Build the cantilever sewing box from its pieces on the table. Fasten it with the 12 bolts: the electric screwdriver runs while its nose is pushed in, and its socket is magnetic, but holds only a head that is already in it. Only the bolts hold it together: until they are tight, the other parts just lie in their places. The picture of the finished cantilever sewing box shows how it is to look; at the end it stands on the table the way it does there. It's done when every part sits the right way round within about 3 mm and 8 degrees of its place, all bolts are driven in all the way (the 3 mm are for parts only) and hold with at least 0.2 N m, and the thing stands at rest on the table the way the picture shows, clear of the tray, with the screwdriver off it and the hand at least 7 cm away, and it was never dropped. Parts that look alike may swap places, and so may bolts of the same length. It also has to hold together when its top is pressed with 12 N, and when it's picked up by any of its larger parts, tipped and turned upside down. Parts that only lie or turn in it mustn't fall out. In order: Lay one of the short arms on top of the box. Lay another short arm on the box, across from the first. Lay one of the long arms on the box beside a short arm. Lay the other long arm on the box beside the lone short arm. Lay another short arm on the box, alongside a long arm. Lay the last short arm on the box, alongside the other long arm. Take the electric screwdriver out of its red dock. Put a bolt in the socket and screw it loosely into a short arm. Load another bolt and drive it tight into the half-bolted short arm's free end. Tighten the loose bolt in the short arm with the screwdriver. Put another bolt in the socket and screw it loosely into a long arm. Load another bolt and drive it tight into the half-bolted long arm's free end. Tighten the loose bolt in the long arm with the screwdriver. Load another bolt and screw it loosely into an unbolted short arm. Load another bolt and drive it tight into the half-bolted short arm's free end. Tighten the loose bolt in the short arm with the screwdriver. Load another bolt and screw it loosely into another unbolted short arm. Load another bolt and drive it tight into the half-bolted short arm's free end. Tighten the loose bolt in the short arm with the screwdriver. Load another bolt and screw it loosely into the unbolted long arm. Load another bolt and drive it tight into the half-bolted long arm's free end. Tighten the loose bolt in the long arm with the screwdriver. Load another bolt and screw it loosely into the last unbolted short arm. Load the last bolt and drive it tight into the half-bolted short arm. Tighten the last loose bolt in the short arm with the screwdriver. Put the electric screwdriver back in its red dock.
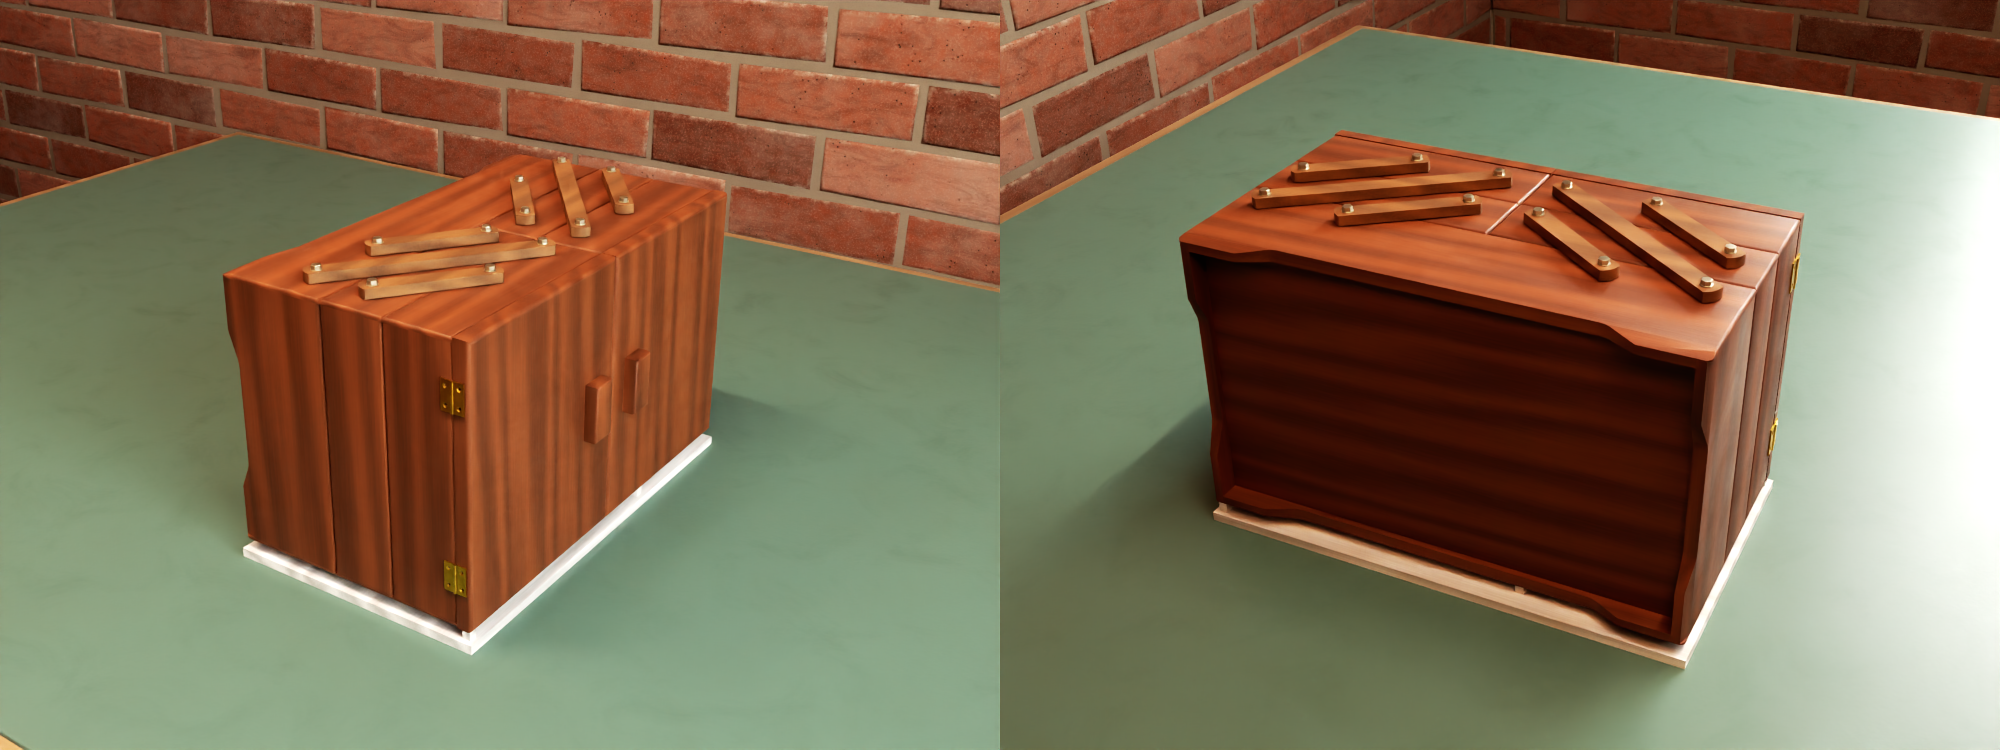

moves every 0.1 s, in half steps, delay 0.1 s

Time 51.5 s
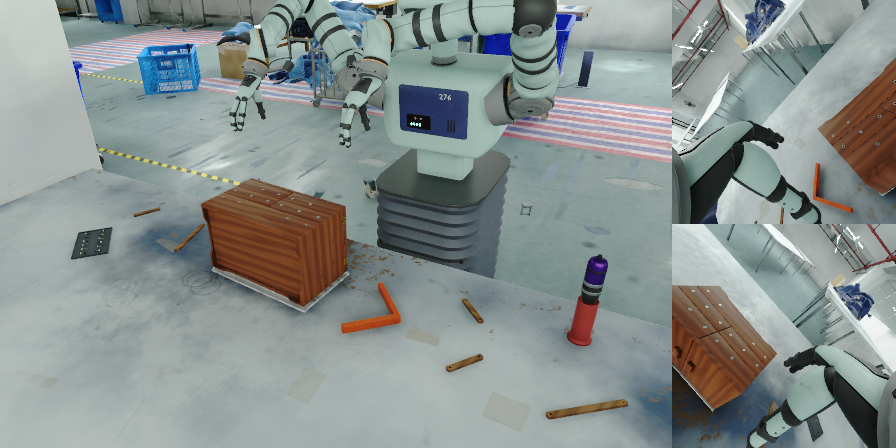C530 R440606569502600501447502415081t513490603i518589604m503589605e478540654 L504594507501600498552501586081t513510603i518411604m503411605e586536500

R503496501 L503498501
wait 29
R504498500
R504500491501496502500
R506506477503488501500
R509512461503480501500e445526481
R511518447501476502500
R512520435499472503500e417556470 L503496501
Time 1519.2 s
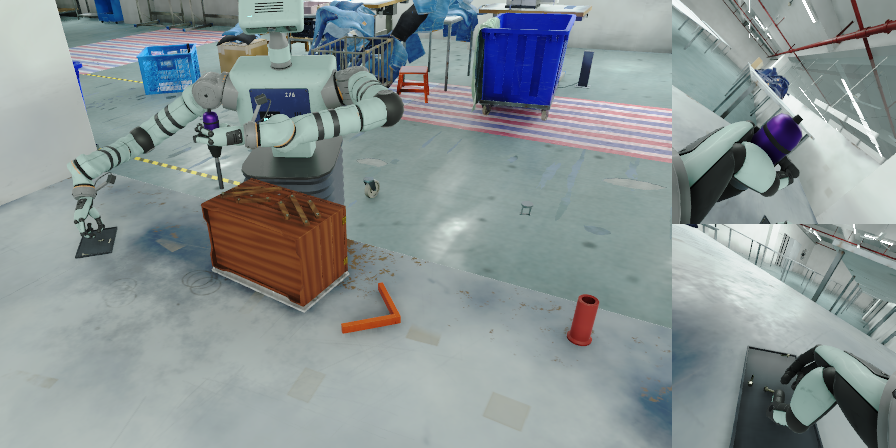C530 R319686567534594492472502404004t515527590i515551592m506537562e328648665 L412598537410494543543497590000t511462597i517473597m505463569e527601572

Li504518486
hold
hold
Li504519484
hold
hold
Li504518486
hold
hold
Li504519484
hold
hold
Li504518486
hold
hold
Li504519484
hold
hold
Li504518486
hold
hold
Li504519484
hold
hold
Li504518486
hold
hold
Li504519484
hold
hold
Li504518486
hold
hold
Li504519484
hold
hold
Li504518486
hold
hold
Li504519484
hold
hold
Li504518486
hold
hold
Li504519484
hold
hold
Li504518486
hold
hold
Li504519484
hold
Li504519485
Li504518486
hold
Li504519484
hold
hold
Li504518486
hold
hold
Li504519484
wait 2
R504496502 Li504518486
R508500500500492500500
R512506497500482500500
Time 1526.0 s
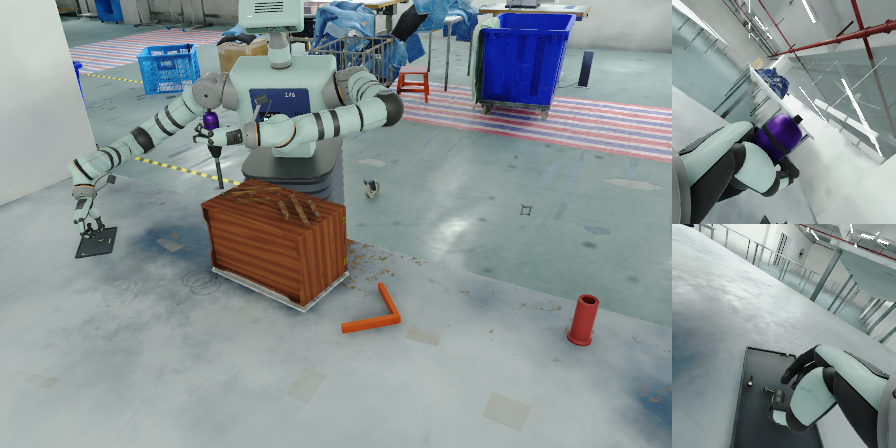C530 R319687567534594493474502403004t515527590i515551592m506537562e328648665 L412598537410494543543497590000t511462597i517473598m505463569e527601572

R514510497500480500500 Li504519484
R512512497500482500500
R506510500
R502508502500496502500 Li504518486
R502508502
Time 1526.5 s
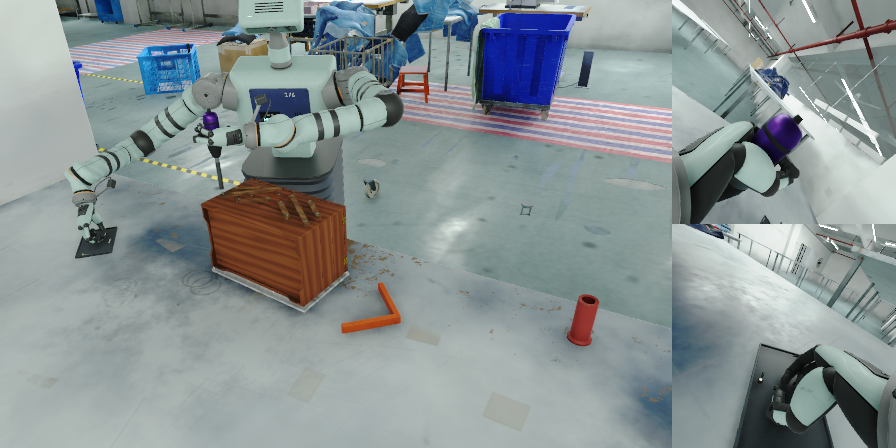C530 R321691566535594497487502401004t515527590i515551592m506537562e329650661 L412598537410494543543497590000t511462597i517473597m505463569e527601572

R502506502500500500500
R502504502 Li504519484
R502504502t499500501
Rt500501500i500498500
Rt500504498i501495498m500500498 L500496502i504518486
Rt500508496i501492496m500500497
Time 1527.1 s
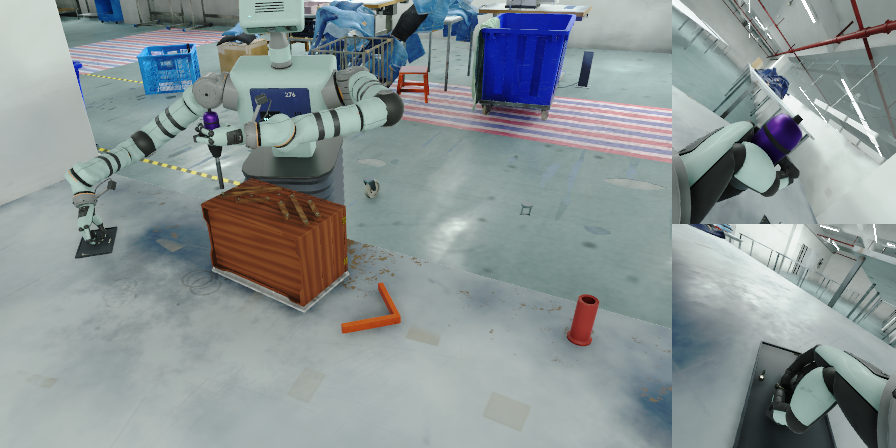C530 R321691566535594497487502401003t515528590i515551591m506537562e330650661 L412598537410494543543497590000t511462597i517474597m505463569e527601572

Rt500508497i501492497
Rm500500497 Li504519484
Rt500504499m500500497
Rt500505499i501496499
Ri501495498m500500497 Li504518486
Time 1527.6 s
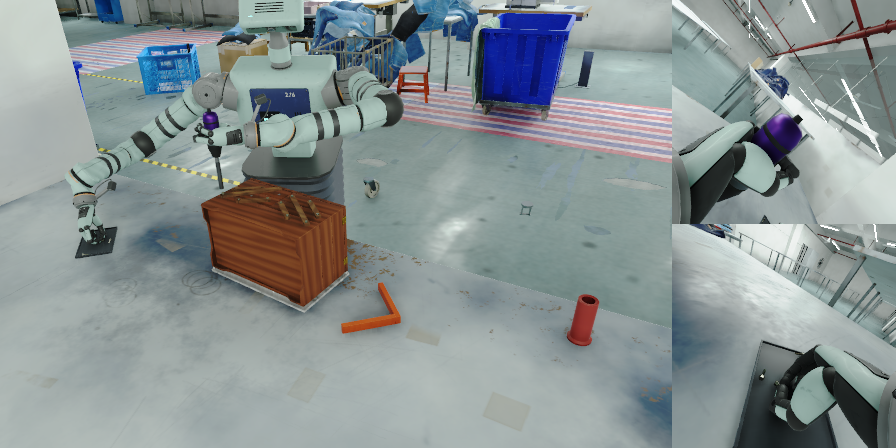C530 R321692566535594497487502401000t515533588i516545589m506537557e330650661 L412598537410494543543497590000t511462597i517474597m505463569e527601572

Rt500506498
Ri500494498m500500498
Rm500500498 Li504519484
hold
Ri501494497m500501498
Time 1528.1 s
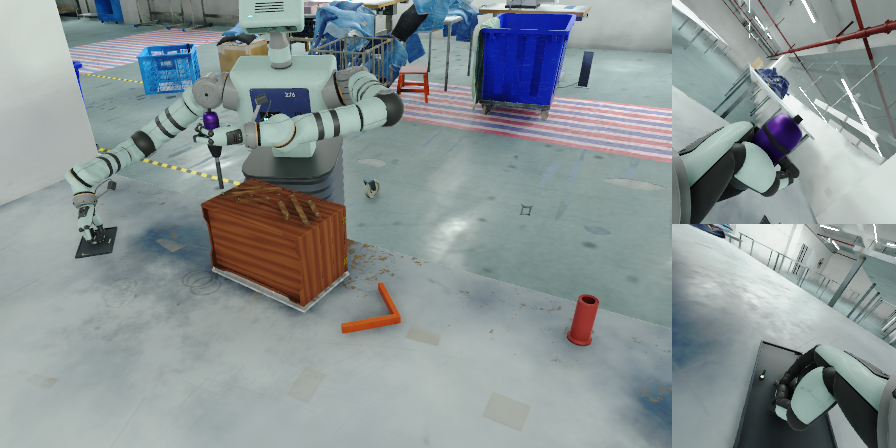C530 R321692566535594497487502401000t515533588i516545590m506537554e330650661 L412598537410494543543497590000t511462597i517473598m505463569e527601572

Li504518486
Rt501508496i502493496
R502498504t501509495i502492495
R502492504t501510495i501491495 Li504519484
R502488502
R502484502e502502496
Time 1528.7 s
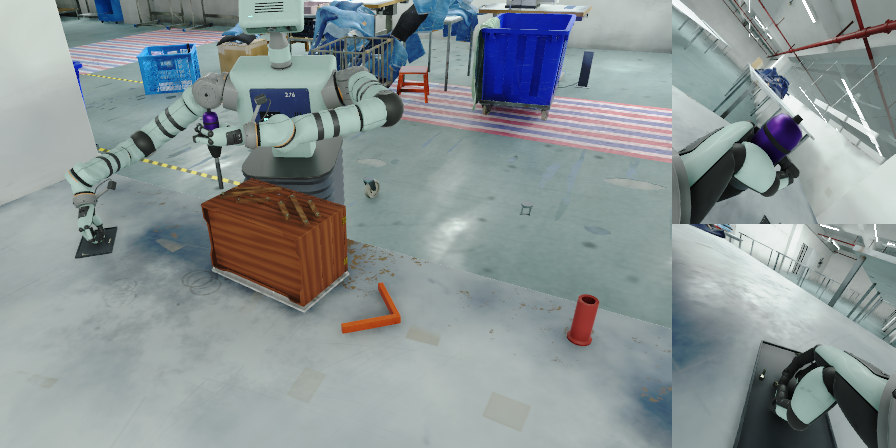C530 R321691566535594497487502401000t515534589i517544590m506538553e329650661 L412598537410494543543497590000t511462597i517473598m505463569e527601572

R504482502i501491494 Li504518486
R504486502
hold
Li504519484
hold
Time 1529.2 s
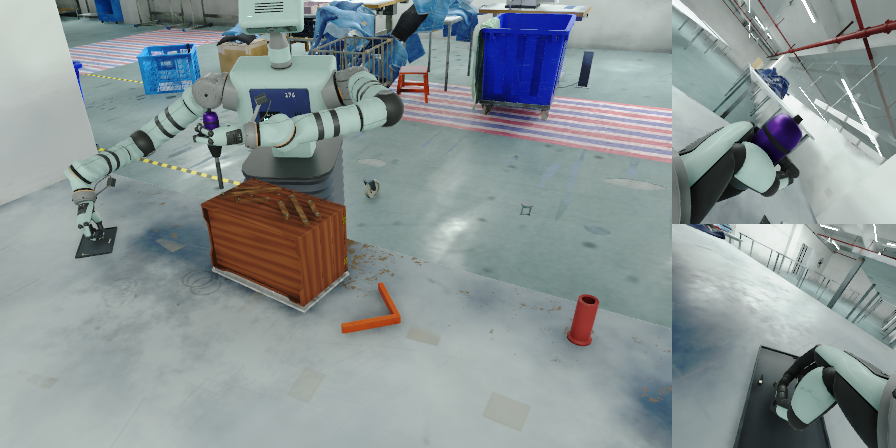C530 R321689566535594497487502401000t515534589i516544591m506538553e329650661 L412598537410494543543497590000t511462597i517474597m505463569e527601572

hold
Li504518486
hold
hold
Li504519484
hold
hold
Li504518486
Rt503510494
hold
Li504519484
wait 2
Li504518486
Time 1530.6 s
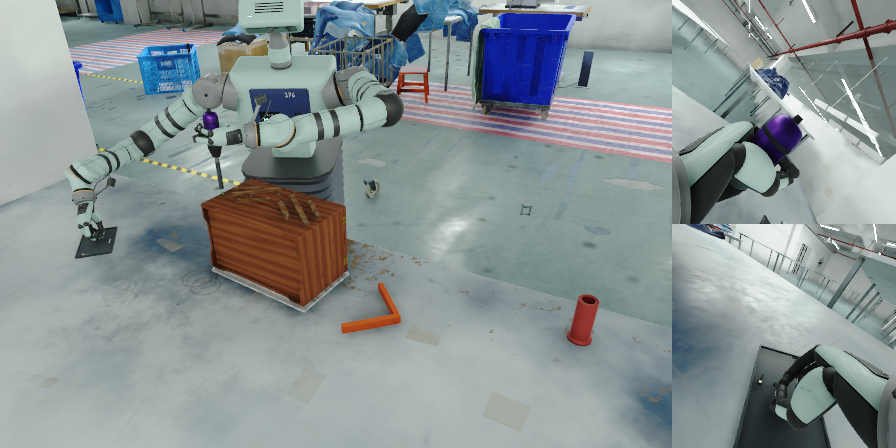C530 R321689566535594497487502401000t516534589i516544590m506538553e329650661 L412598537410494543543497590000t511462597i517474597m505463569e527601572

hold
hold
Li504519484
hold
Li504519485
Li504518486
hold
Li504519484
hold
hold
Li504518486
hold
hold
Rt501510494 Li504519484
hold
hold
Li504518486
hold
hold
Li504519484
hold
hold
Li504518486
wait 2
Li504519484
hold
R504492504 L500494508498502498500
R510486505500498498500 L499492518496506498500i504518486
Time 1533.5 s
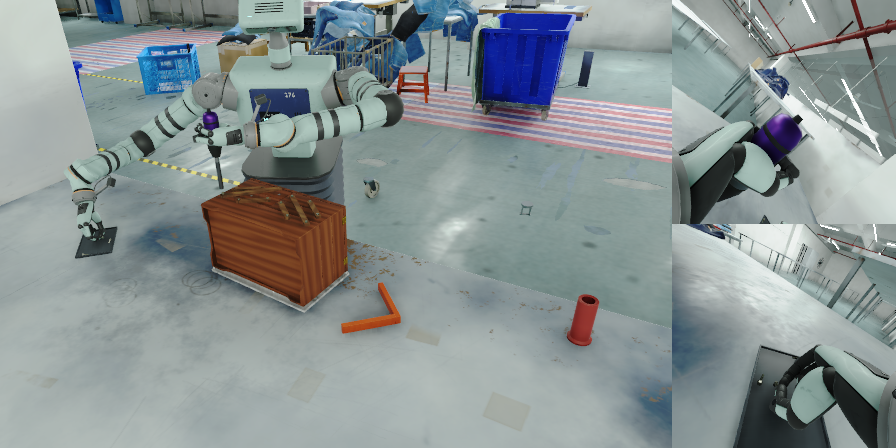C530 R321689566535594497487502401000t515534589i516544590m506538553e329650662 L412598537410494543543497590000t511462597i517474597m505463569e527600572

R517478509500496494500 L494490532494514500500
R525466513499494490500 L489486551490522501500
R533458514499494486500 L485484563486526501500i504519484
R537454514497492484500 L488482567484528501500
R537452514497492484500 L490480567484530501500
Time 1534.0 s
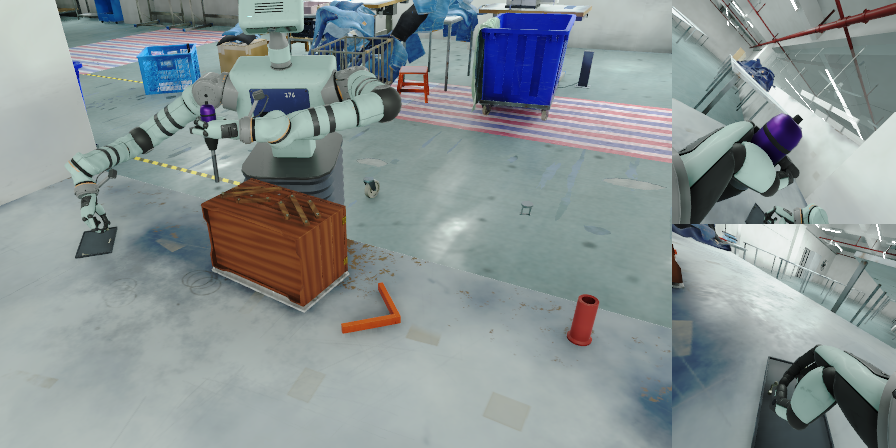C530 R328681569543590498491502400000t515534589i516544590m506538553e327647665 L408596550419498559559505581000t511462597i517473598m505463569e524596572

R539454516499492484500 L490480567484532501500i504518486
R541454516499492484500 L490480567484532501500
R539454514499492484500 L489486565484530501500
R539454514499492482500 L491486563484530501500i504519484
R541452516499490482500 L491486561484532501500
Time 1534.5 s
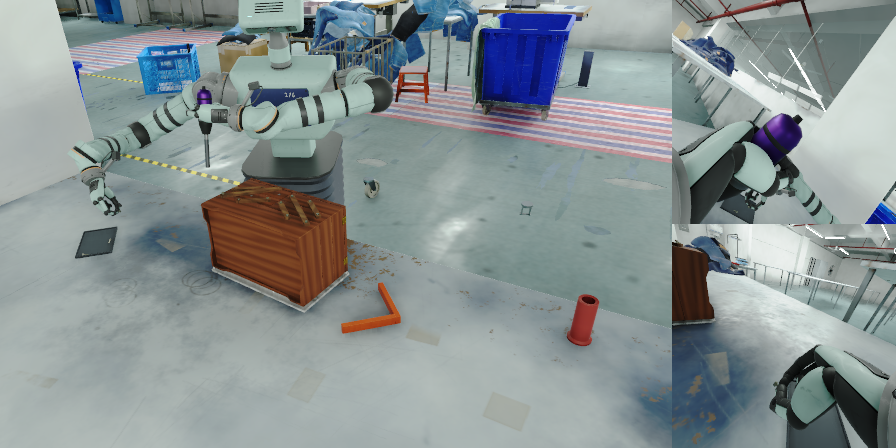C530 R339669573556583501499502400000t515534589i516544590m506538553e325643668 L405592569439507579579516560000t511462596i517473598m505463569e518590572

R541452516499490484500 L493488558484532501500
R539454514499492484500 L495488558484530501500i504518486
R539454514499492482500e500500496 L495486558484530501500
R539452514499492484500 L495488558486530501500
R539454514497492484500 L497490554486530501500i504519484
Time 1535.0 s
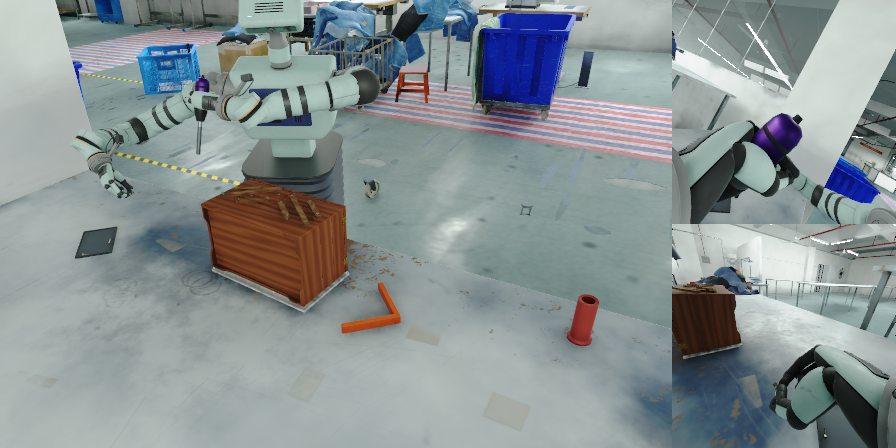C530 R350657576568573505507501400000t515534589i516544590m506538553e324641669 L403590585464518591592524531000t511462596i517473598m505463569e509585573

R541454514497492484500 L497492552484530501500
R543454514499492484500 L497494550484530501500
R539456516499492484500 L497496548484530501500i504518486
R537456516499492484500 L495496548484530501500
R537456516499492484500 L493496546484530503500
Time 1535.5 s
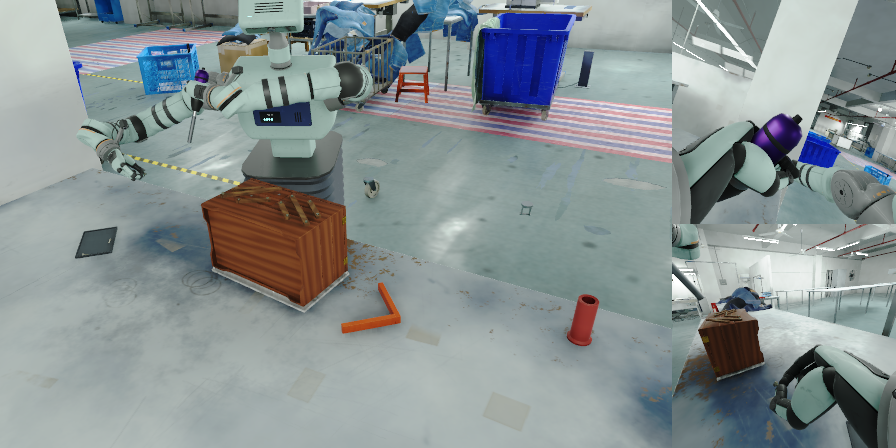C530 R360645580577563510514498401000t515534589i516544590m506538553e324639669 L402590599491531595596527500000t511462597i517473598m505463569e498581575

R537456516499492484500 L492498542484530503500i504519484
R539456514499492484500 L492500538484530501500
R539456512497492484500 L492504534484530501500
R535458512497492484500 L490510529484528503500i504518486
R529466512499494488500 L487516519488524503500
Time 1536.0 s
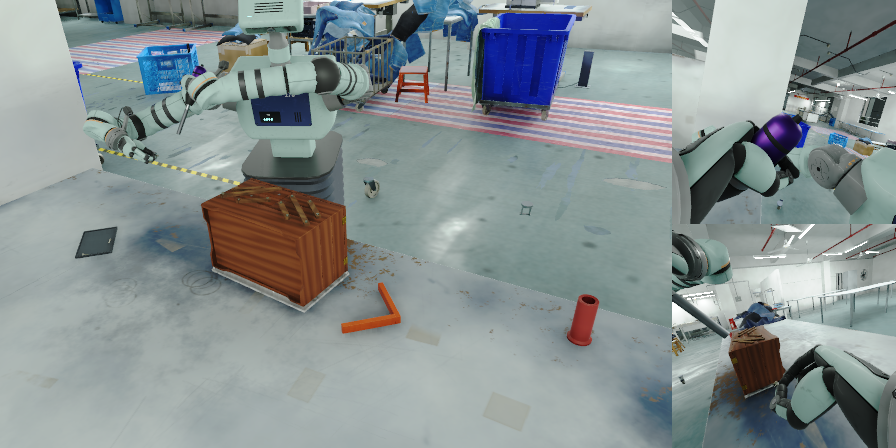C530 R371633584584552515521494402000t515534589i516544590m506538553e323639668 L400591610517544588592526469000t511462597i517474597m505463569e483580579

R523476509500496492500 L486518509490516501500
R514484505500496494500 L488518503494510500500i504519484
R508490504 L492512500
L498506502
L502500502i504518485
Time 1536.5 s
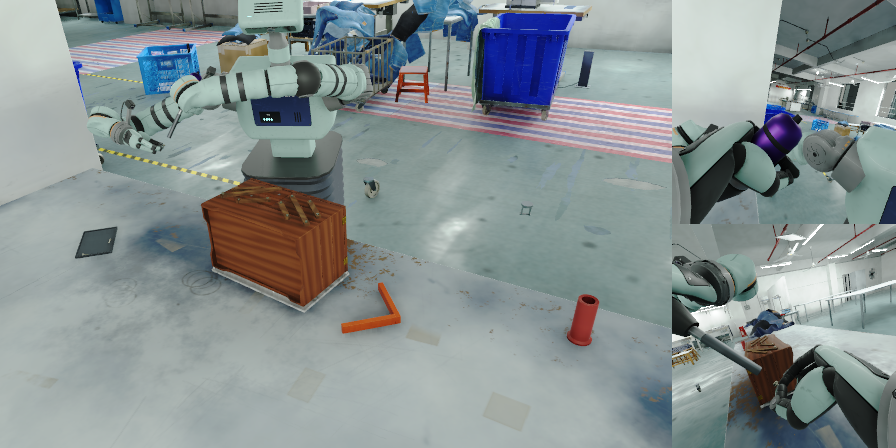C530 R375628585587546518524492403000t515534589i516544590m506538553e323639667 L397597611527549583587525458000t511462597i517474597m505463569e475583582

Li504517486
L502496504498500502500
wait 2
L504496502
Li503517487
hold
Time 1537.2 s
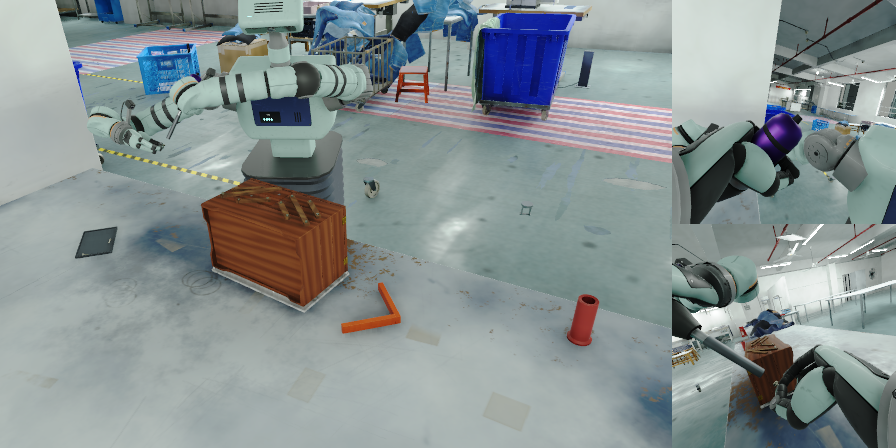C530 R375628585587546518524492403000t515534589i516544590m506538553e323639667 L397597611526549583587525458000t511462596i517473598m505463569e475583582

hold
Li504519485
Li504519484
hold
hold
Li504518485
Li504517486
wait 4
Li503517487
hold
hold
Li504519485
Li504519484
hold
hold
Li504518485
Li504517486
hold
hold
Rt501509495
Li503517487
hold
hold
Li504519485
Li504519484
hold
hold
L500500502i504518486
L498504502
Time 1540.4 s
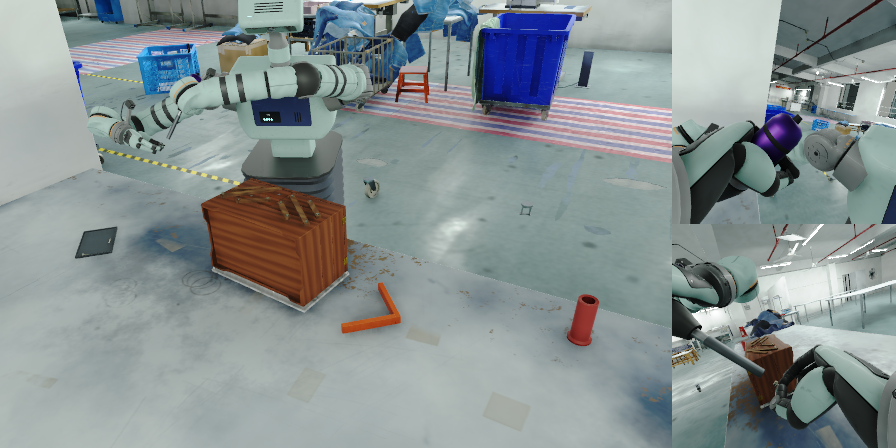C530 R375628585587547518524492403000t515534589i516544590m506538553e323639667 L396597611526549583587525458000t511462597i517474597m505463569e474583582

L496506502
L496506500i504519484
L496506500
L498502500
L502498502i504518486
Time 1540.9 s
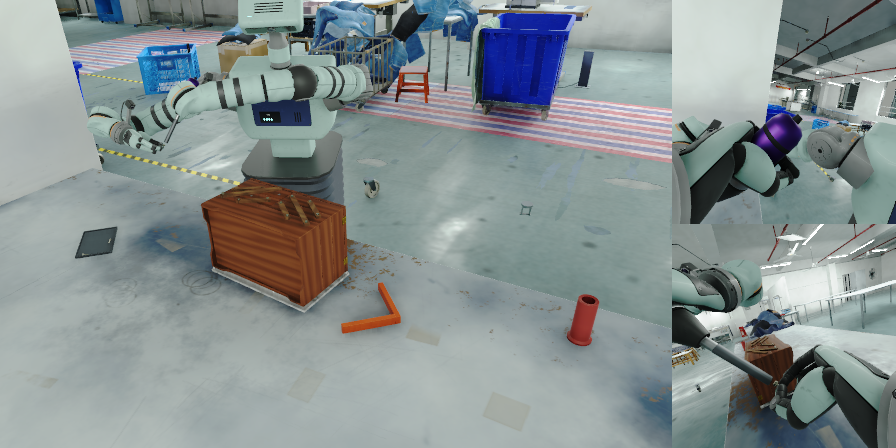C530 R375628585587546518524492403000t515534589i516544590m506538553e323639667 L394600610526549583587525458000t511462597i517474597m505463569e472585583

hold
hold
Li504519484
hold
hold
Li504518486
hold
hold
Li504519484
hold
hold
Li504518486
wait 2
Li504519484
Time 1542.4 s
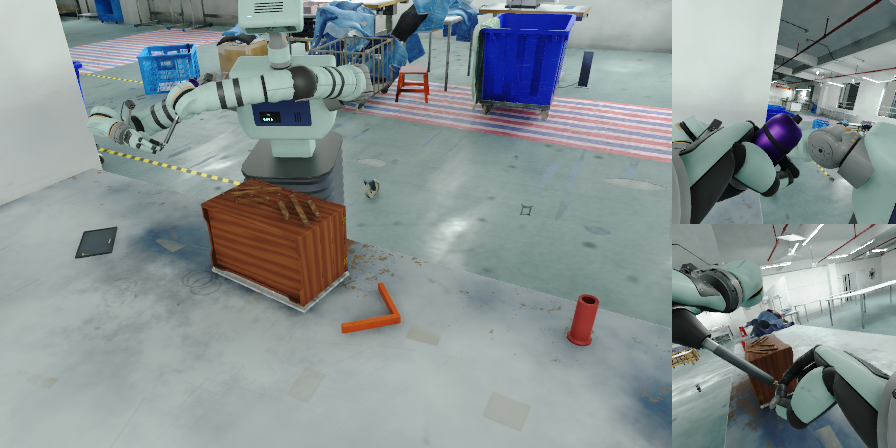C530 R375628585587546518524492403000t515534589i516544590m506538553e323639667 L395600610526549583587525458000t511462597i517473598m505463569e472585583

hold
hold
Li504518486
hold
hold
Li504519484
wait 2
L502496502i504518486
hold
L500496502
L500498502i504519484
L500500502
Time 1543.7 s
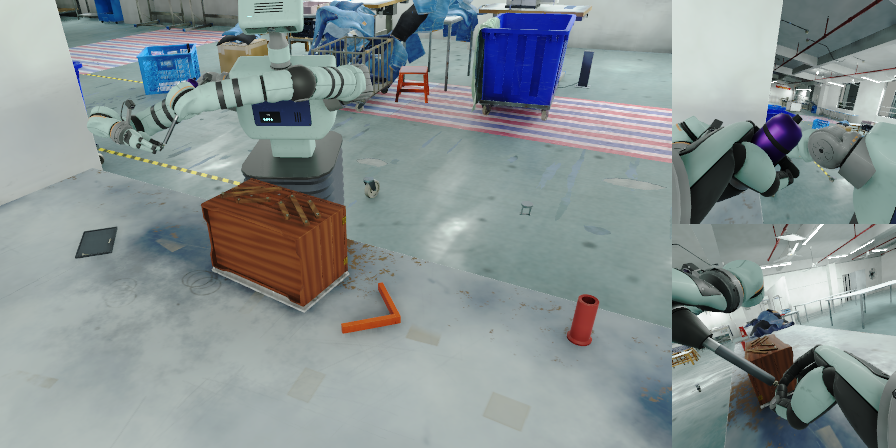C530 R375628585587546518524492403000t515534589i516544590m506538553e323639667 L394600610526549583587525458000t511462597i517473598m505463569e471585583

L500502502
Li504518486
L502498504
L504498502
L508496498i504519484
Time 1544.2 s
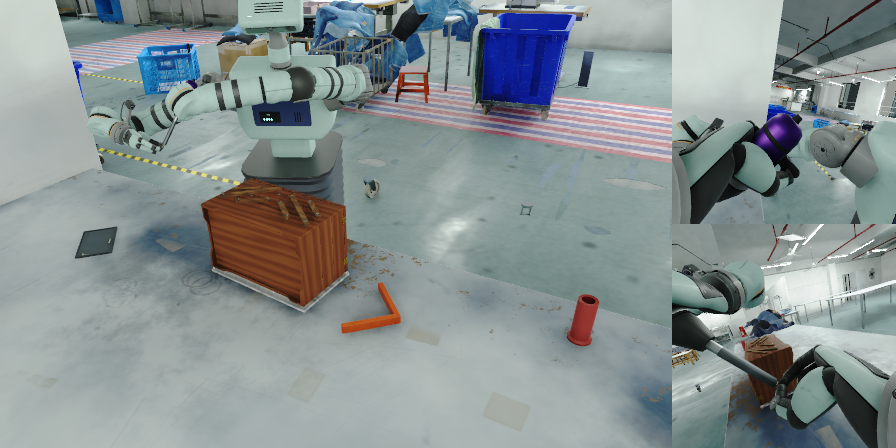C530 R374629585587546518524492403000t515534589i516544590m506538553e323639667 L394601610526549583587525458000t511462596i517473598m505463569e471586583

L510496495
L510498493
L508498496i504518486
R502494504
hold
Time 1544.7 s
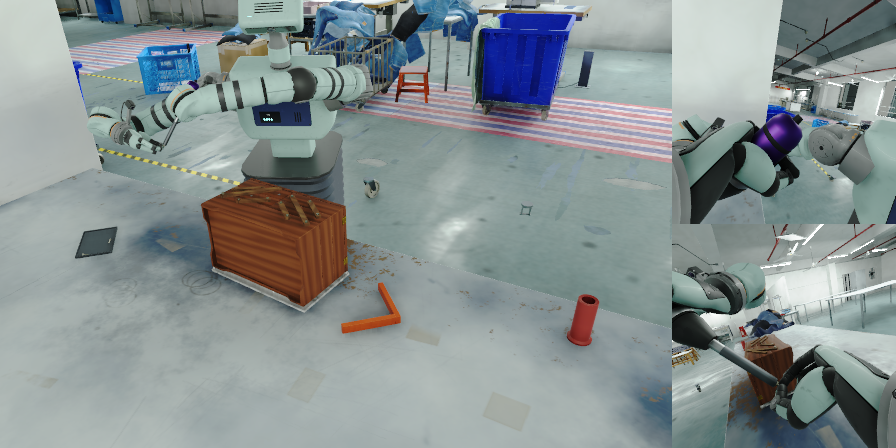C530 R375629585587546518524493403000t515534589i516545591m506538553e323639667 L395601608526549583587526457000t511462596i517473598m505463569e472586583

Li504519484
hold
hold
Li504518486
hold
hold
Li504519484
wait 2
L510494493504504502500i504518486
L517492481514512507500
L521492473521518511500
L522496471521520513500i504519484
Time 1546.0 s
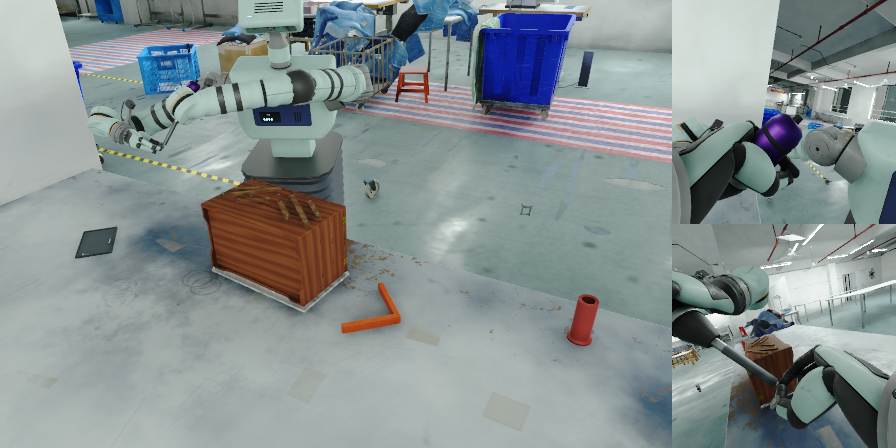C530 R375628585587547518524492403000t515534589i516544591m506538553e323639667 L397600606530544584582533454000t511462596i517473598m505463569e468591584

L517496479517514509500
hold
Li504518486
hold
hold
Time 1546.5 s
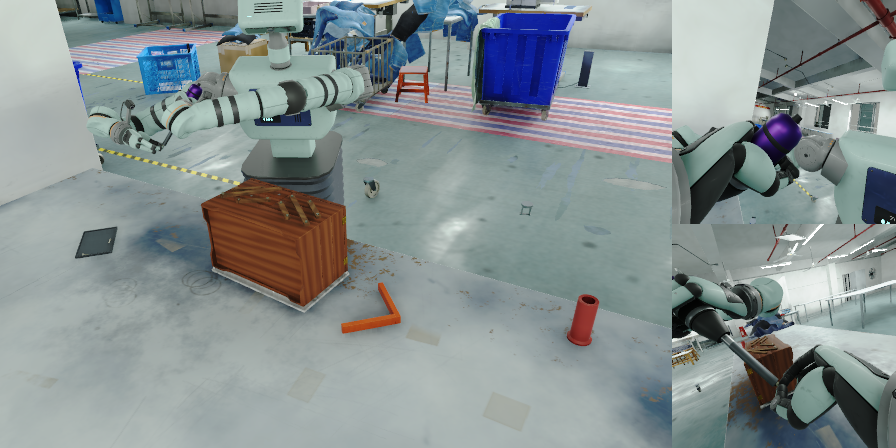C530 R374628585587546518524492403000t515534589i516544591m506538553e323639667 L399600601535538586577542451000t511462597i517473598m505463569e465595585

L502496506506490504500i504519484
L494492508522472507500
L492486506535458510500
L490484505537452510500i504518486
L488484505537450510500
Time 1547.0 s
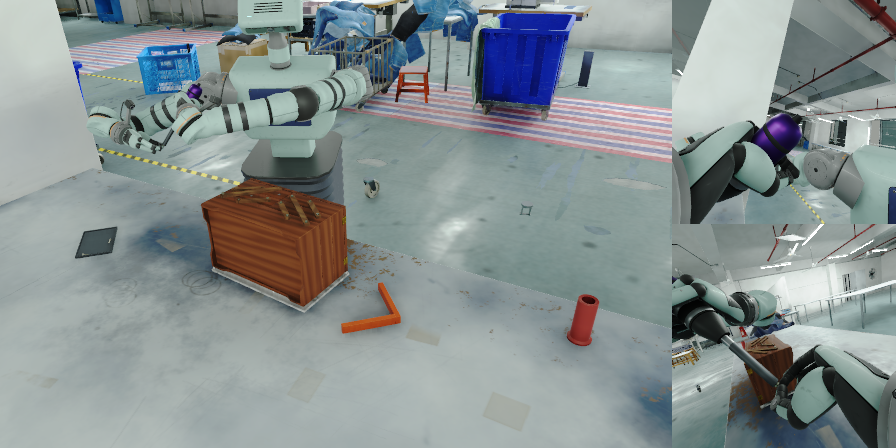C530 R374628585587546518524492403000t515534589i516545591m506538553e323639667 L397598602512522597582553477000t511462597i517474597m505463569e480601576

L486484503539450510500
Rt502509495 L490488503530462506500i504519484
L498492502514482503500
L502494502
Li504518485
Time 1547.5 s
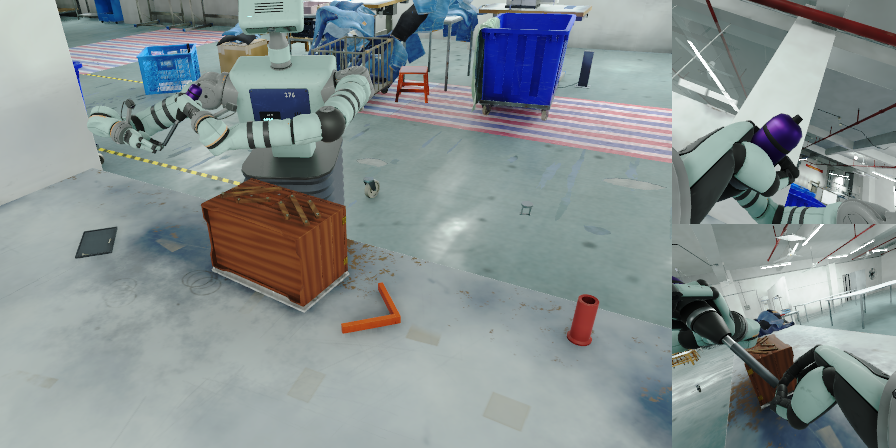C530 R375628585587546518524492403000t515534589i516544591m506538553e323639667 L393595602481498598580558516000t511462597i517474597m505463569e490610573

Li504517486
hold
hold
L500494502506490502500
L494490498520470507500
L492486496531458510500
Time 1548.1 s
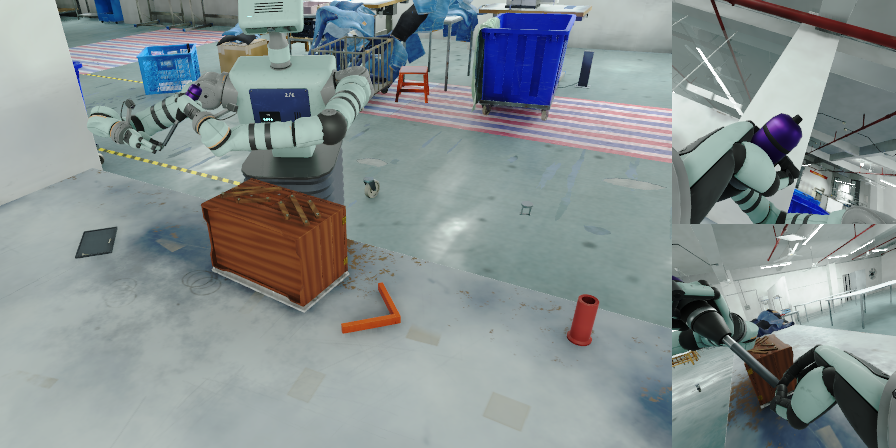C530 R374628585587546518524492403000t515534589i516544591m506538553e323639667 L392594601471490595576558529000t511462597i517474597m505463569e492616573

L492486494535454510500i503517487
R502496502 L492488492537452510500
L492488492537452510500
Ri502490493 L494488492530462508500i504519485
L500492494516480505500i504519484
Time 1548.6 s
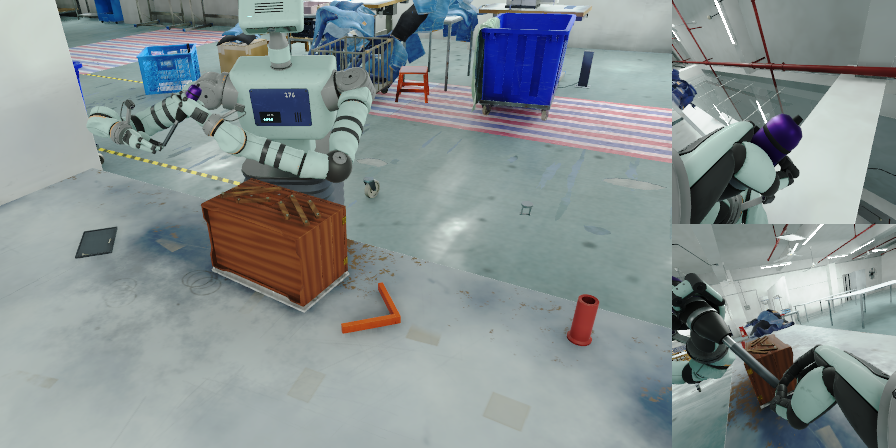C530 R374628585587546518524492403000t515534589i516545591m506538553e323639667 L388591597439460568551546573000t511462596i517473598m505463569e492650587

L502496500
hold
Li504518485
Li504517486
hold
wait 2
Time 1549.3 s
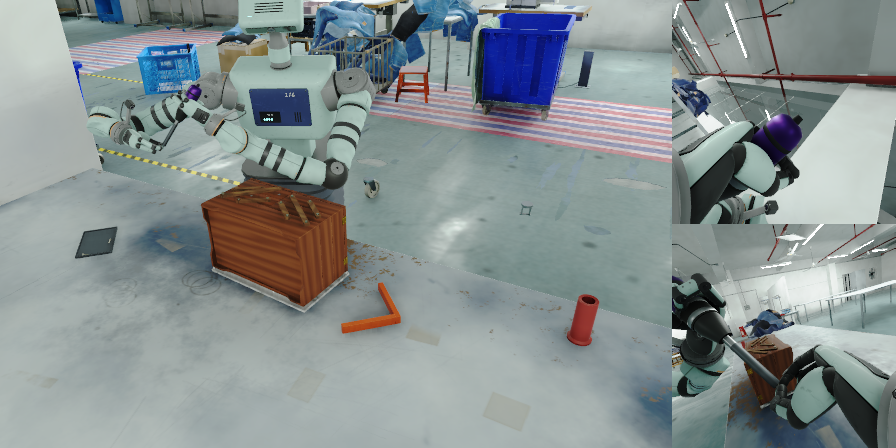C530 R374628585587546518524492403000t515534589i516545591m506538553e323639667 L388590597437458565548545575000t511462597i517474597m505463569e491653590

R504496502t501506497i501494496
Rt500501499i500499499 Li503517487
Rt500499500i500501500 L502496502
Rt500498500i500502500
Rt500497500i500503500 Li504519485
Rt500497500i499503500 Li504519484
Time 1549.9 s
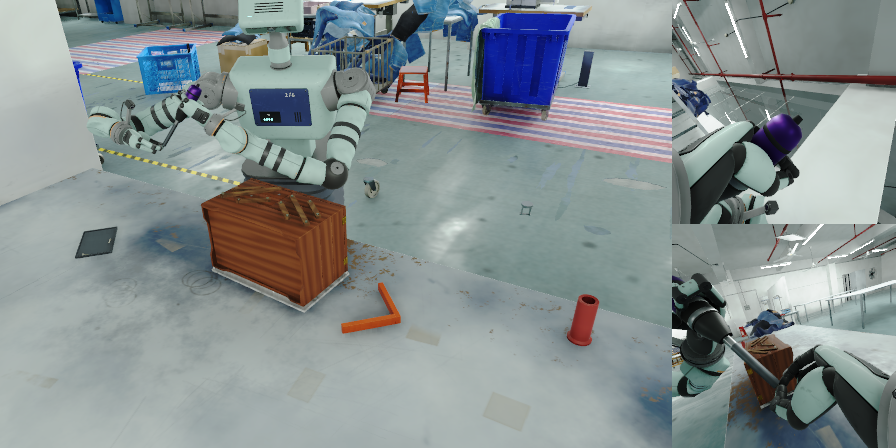C530 R374628585587546518524492403000t515532589i517546591m506538553e323639667 L388590597437458565548545575000t511462596i517473598m505463569e491653590

Rt500496500i499505500
hold
Ri500504500 Li504518485
Ri500502501m500499504 Li504517486
Rt500499501m500498506
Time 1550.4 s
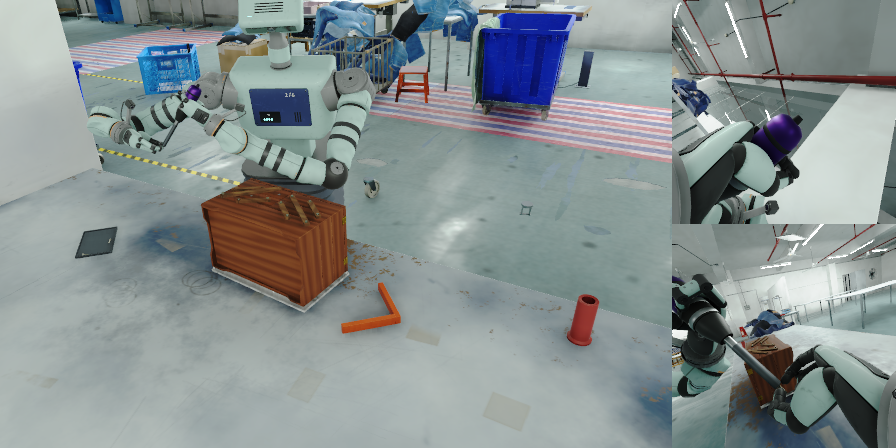C530 R375628585587546518524492403004t515529589i516552591m506538553e323639667 L388591597437457565548545575000t511462597i517474597m505463569e490653590

Rt500499501m500499507
Ri499500500m500500505
Rm500500504 Li503517487
Rt500499500
hold
Li504519485
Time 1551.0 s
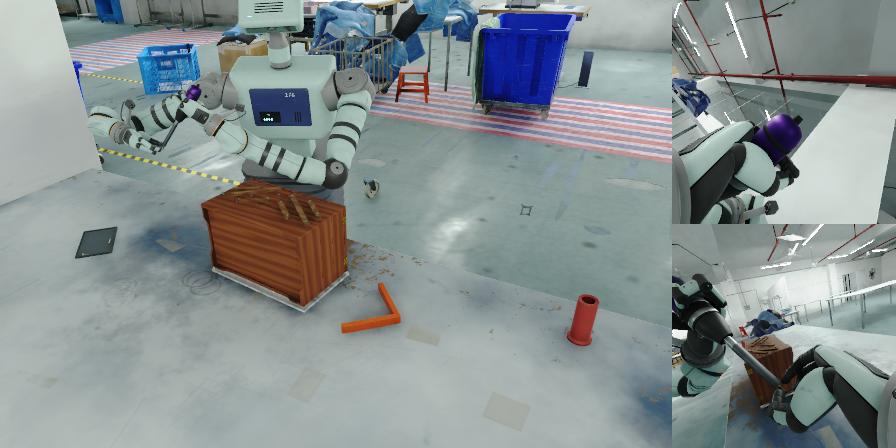C530 R374628585587546518524492403005t515527590i515552591m506536562e323639667 L388591597438457565548545575000t511462597i517474597m505463569e490653590

Li504519484
hold
hold
Li504518486
hold
hold
Li504519484
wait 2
R498494500 L506492504i504517486
R492490496498502502500 L510486505
R493482484498504504500 L518478505500496498500
R500480468498506504500 L528468500502494496500
R521482451496508506500e499492450 L541464488506488492500
R545484437495510510500 L553462475509482487500i503517487
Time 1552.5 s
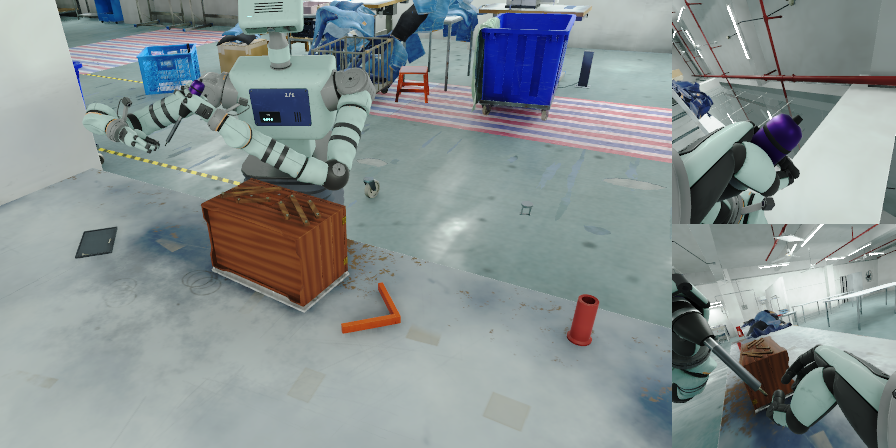C530 R373626579586549514521492403005t515527590i515552591m506536562e322636660 L392586597434458563547543578000t511462597i517474597m505463569e493656592

R562488431493514512500 L560466465511480485500
R572492430491514513500 L564474456511478485500
R576494432491514511500e516494423 L565480448513476485500i504519485
R576498432493516510500 L563486444513476483500i504519484e528504496
R579500434493516512500 L559492443511476483500e549486473
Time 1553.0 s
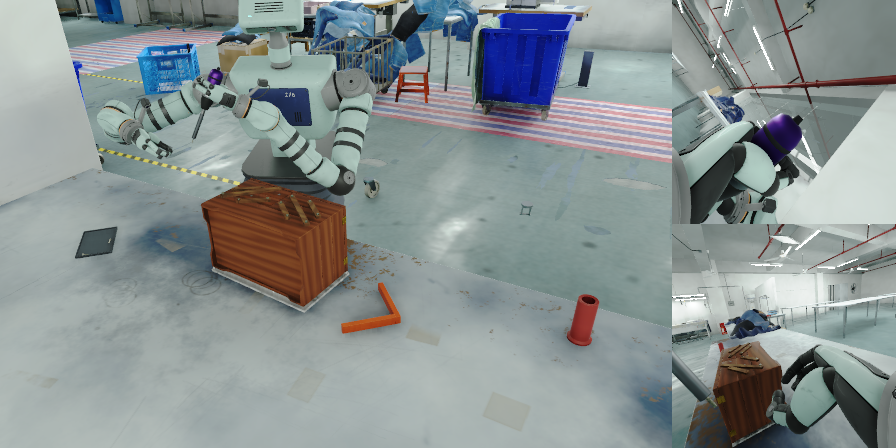C530 R391625559581559502511488401005t515527590i515552591m506536562e325633640 L408580583417463542534526590000t511462596i517473598m505463569e498661596

R583498435491514513500 L557494441511476483500e556478469
R585498435491514513500e549508411 L559496441513476485500i504518486
R585498435493516510500 L559498443511478485500e545482482
R585500437493516510500 L557502441511478483500
R583500437491514513500 L555504441511478485500i504519484
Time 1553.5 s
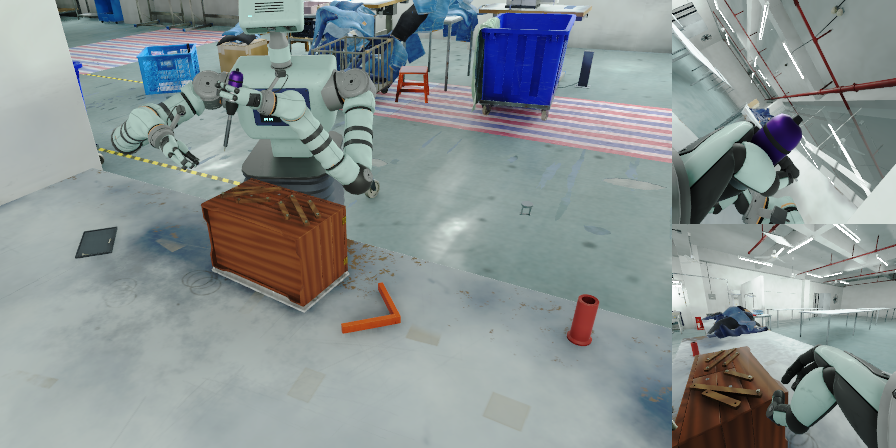C530 R412626540574567488500482402005t515527590i515552591m506536562e338633617 L424581565406473519516512598000t511462596i517473598m505463569e512656590

R581500440491514513500 L555508441511478485500
R575498448493514510500 L555514441511478483500
R558498463494510506500 L553518443511480485500i504518486
R537500478496506504500 L551524445511480485500i504517486e546486499
R518500491 L543528450509480485500
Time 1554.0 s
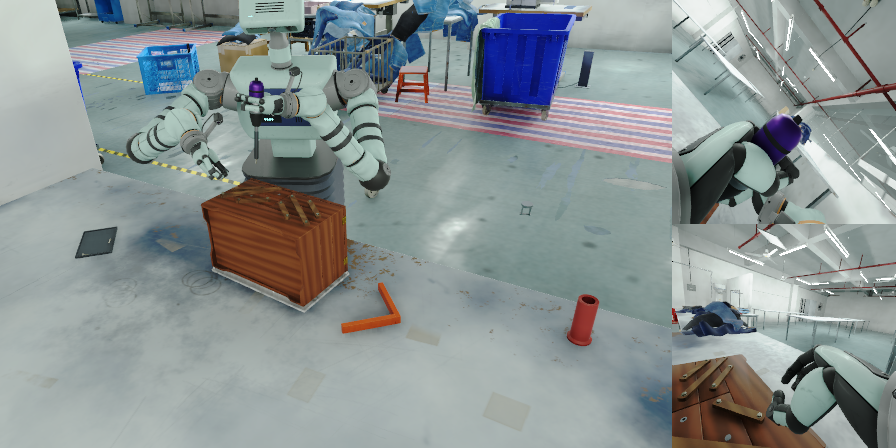C530 R430627525565572477492477403005t515527590i515552591m506536562e354633602 L439586547401485497497499600000t511462597i517473598m505463569e524653588

L536532458509484487500i504518485
L522532471507488490500
L511526483504492494500i503517487
L502518494
L498510502500498498500
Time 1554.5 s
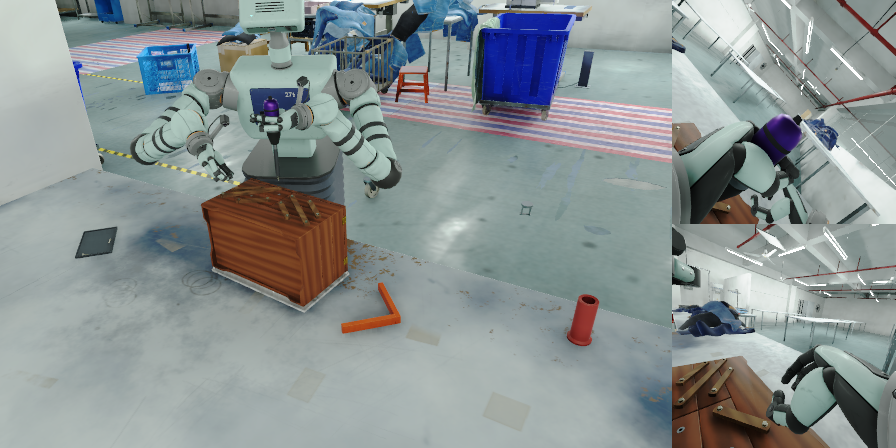C530 R432627524565572476492476403005t515527590i515552591m506536562e355633602 L446595537401494485485494599000t511462597i517473598m505463569e529655591

Li504519484
hold
hold
L500496502502500498500i504518486
hold
